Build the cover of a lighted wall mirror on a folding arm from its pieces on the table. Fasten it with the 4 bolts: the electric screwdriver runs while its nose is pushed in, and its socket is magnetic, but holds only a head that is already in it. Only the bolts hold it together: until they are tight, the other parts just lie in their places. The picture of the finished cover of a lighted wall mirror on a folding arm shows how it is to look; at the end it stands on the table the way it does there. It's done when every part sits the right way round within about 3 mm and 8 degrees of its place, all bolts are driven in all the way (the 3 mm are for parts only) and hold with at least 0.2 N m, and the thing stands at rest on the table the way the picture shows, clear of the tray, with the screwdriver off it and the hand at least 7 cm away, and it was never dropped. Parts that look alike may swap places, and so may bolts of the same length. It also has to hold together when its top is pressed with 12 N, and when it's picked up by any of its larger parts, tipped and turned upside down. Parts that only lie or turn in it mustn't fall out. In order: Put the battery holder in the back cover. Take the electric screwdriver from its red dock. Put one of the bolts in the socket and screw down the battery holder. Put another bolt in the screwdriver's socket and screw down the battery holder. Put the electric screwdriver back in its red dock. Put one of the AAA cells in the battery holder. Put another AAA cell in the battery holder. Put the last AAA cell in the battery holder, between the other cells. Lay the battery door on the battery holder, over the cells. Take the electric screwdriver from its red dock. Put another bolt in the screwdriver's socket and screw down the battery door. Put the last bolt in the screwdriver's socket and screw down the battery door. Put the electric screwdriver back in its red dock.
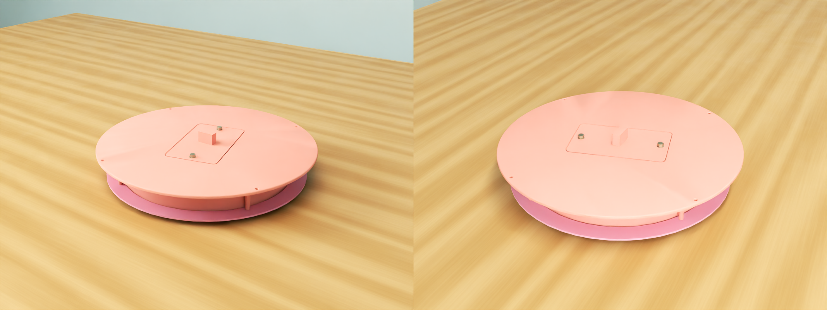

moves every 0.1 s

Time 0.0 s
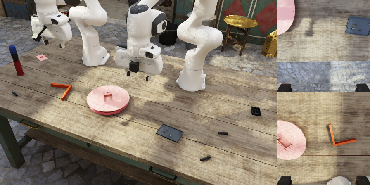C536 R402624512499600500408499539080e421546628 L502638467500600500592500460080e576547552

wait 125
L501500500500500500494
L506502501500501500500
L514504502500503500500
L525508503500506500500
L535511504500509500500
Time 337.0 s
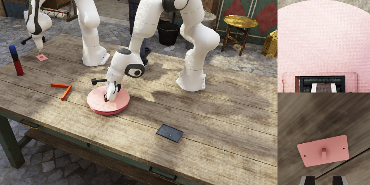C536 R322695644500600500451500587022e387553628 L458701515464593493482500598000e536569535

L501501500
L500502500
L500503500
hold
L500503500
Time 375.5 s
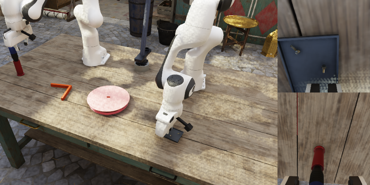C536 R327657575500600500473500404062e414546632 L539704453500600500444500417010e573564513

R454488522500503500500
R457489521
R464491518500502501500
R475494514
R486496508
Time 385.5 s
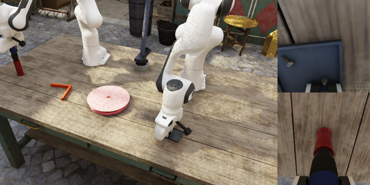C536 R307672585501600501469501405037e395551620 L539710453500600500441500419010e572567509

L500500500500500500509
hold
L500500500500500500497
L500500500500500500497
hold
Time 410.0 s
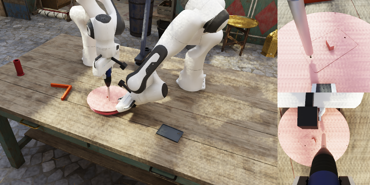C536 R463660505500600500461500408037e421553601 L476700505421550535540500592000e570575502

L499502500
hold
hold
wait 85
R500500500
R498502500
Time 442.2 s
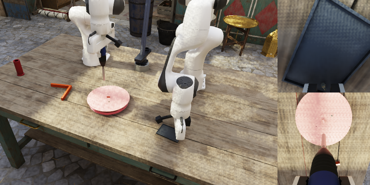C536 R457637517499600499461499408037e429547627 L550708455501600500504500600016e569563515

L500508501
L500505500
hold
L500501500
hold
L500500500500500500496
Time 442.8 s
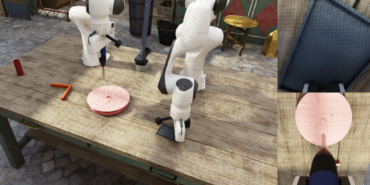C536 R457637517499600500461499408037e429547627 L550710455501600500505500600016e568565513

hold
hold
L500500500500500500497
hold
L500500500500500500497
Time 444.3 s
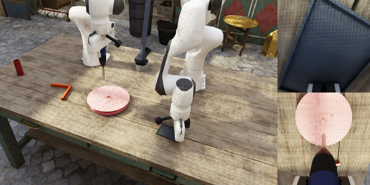C536 R457637517499600500461499408037e429547627 L550710455500600500505500600006e564565514

R500499500 L502500499
L498498500
L497495500
L493494499
L488497499
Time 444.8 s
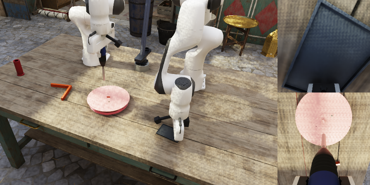C536 R457637517499600500461499408037e429547627 L548709455501600500505500600006e563564515

L488501500
L491503500
L496504500
L498503500
L500502500
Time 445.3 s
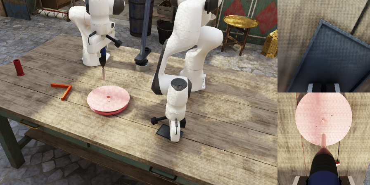C536 R457637517499600500461499408037e429547627 L545710455501600500505500600006e561566515

L500501500500500500509
L500501500
hold
hold
hold
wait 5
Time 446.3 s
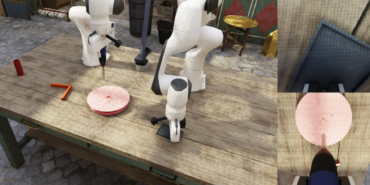C536 R457637517499600500461499408037e429547627 L545710455501600500505500600015e561566515

Le490501504
hold
hold
R500499500
L501498500499500500496
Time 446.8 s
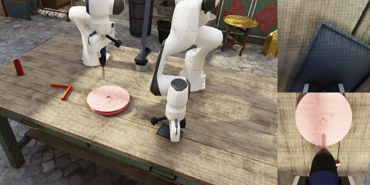C536 R457637517499600500461499408037e429547627 L545710455501600500505500600015e559566516

L505493500
L509489500500500500500
L512490500
L512495499
L507498499
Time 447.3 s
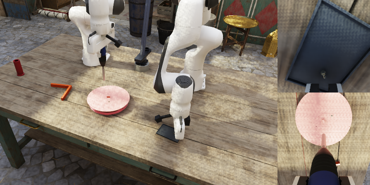C536 R457637517499600500461499408037e429547627 L549706455501600500505500600011e562563518

L502499499
L500500500500500500503
L500500500
hold
L499500500500500500496
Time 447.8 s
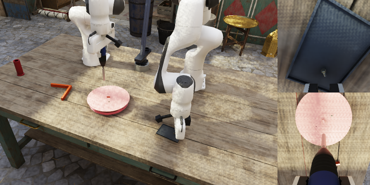C536 R457637517499600500461499408037e429547627 L550706455501600500505500600014e562563518

hold
L500500500
hold
hold
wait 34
L500502500500499500500
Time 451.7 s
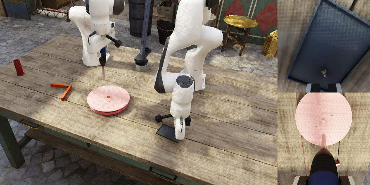C536 R457637517499600500461499408037e429547627 L550706455501600500505500600009e562563518

L500504500500497500500
L501506501500496500500
L500506501500496500500
L500506501500497500500
L500506500
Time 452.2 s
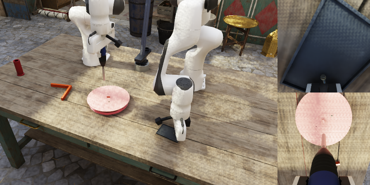C536 R457637517499600499461499408037e429547627 L550709455501600500499500600009e561565516

L500504500
L500502500
hold
L500501500500500500497
hold
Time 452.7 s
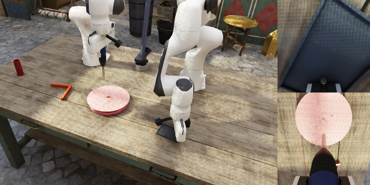C536 R457637517499600500461499408037e429547627 L550710455501600500499500600003e561566515

hold
L501500500500500500497
hold
hold
L500500500500500500509
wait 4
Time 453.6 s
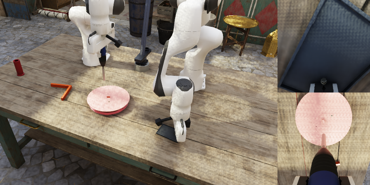C536 R457637517499600500461499408037e429547627 L550710455501600500499500600002e561566515

hold
hold
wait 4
Le491501504
hold
hold
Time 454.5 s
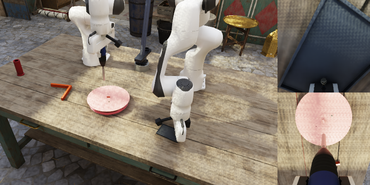C536 R457637517499600500461499408037e429547627 L550710455500600500499500600003e559566516

R500499500 L500500501
hold
hold
L500500500
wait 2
L500499500
R503500498 L500494500
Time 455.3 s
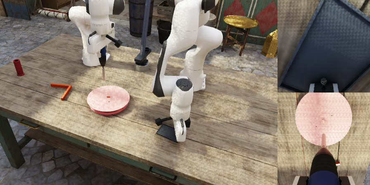C536 R457637516499600499461499408037e429547627 L550710455501600500499500600003e558566516

R509500495 L498487502500500502500
R521499490 L493477506501501507500
R532498486 L486471512503503513500
R538498483 L478475519506505521500
R539498480 L472483525507507527500
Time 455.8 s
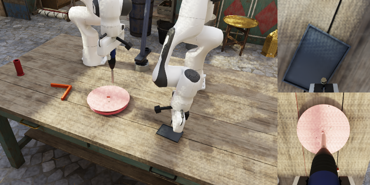C536 R471637510499600500461499408037e428548617 L543699461478597505505496600003e568558523

R541498479 L469487529508507532500
R544499480 L467487529508508536500
R543499482 L467488530508508538500
R538499484 L468489531509508538500
R528500488 L468490531509508538500
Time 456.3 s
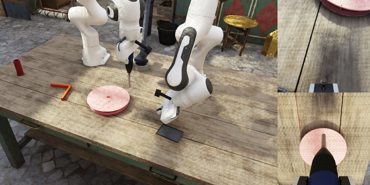C536 R493637500499600500461499408037e429554599 L526693478427564523524492597003e576557523

R518501492 L466488531509508538500
R508500495 L465488531508508536500
R503499498 L466489530507507533500
L468491526506505526500
L471493522504503517500
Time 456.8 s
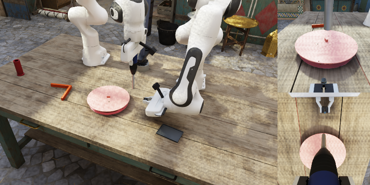C536 R496637499499600499461499408037e429556595 L508687492409514538538499592003e579567508

L473496517503502510500
R500499500 L473498515502501505500
L475499512
L480499509500500501500
L488499504
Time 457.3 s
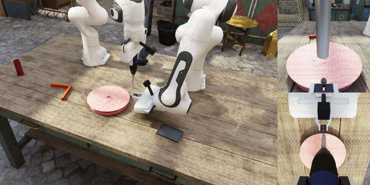C536 R496637499499600499461499408037e429556595 L497686499408507540540500592003e575570505

hold
hold
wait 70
R500501500
R500504500
R500509500
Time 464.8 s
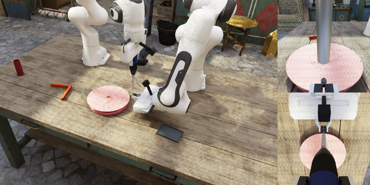C536 R496638499499600499461499408037e429557594 L495686499408507540540500592003e575570505

R500512500
R500512500
R500509500
R500506500
R500504500
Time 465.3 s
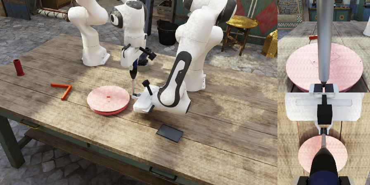C536 R496644499499600499461499408037e429558593 L495686499408507540540500592003e575570505

R500503500
R500503500
R499503500 L499499501
R499505500
R500505500
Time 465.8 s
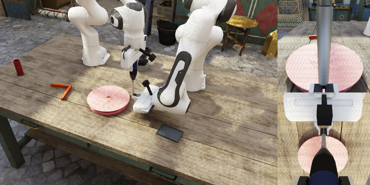C536 R496645499499600500461499408037e429558592 L495686499408507540540500592003e574570505

R500505500
R500505500 L500498500
hold
R500503501
R499500501
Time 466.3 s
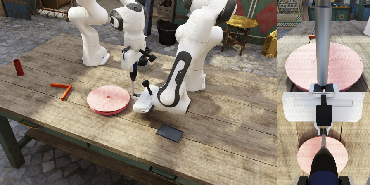C536 R496646499499600499461499408037e430558592 L495686499409508540540500592003e574570505

hold
R499501500500500500500
hold
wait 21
R500501500
R501498500
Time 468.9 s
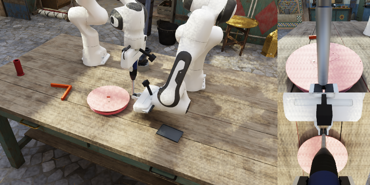C536 R496645499499600499461499408037e429558592 L495686499408507540540500592002e574570505

R501495501
R501490501
R501485500
R502484498
R501487499 L500501500
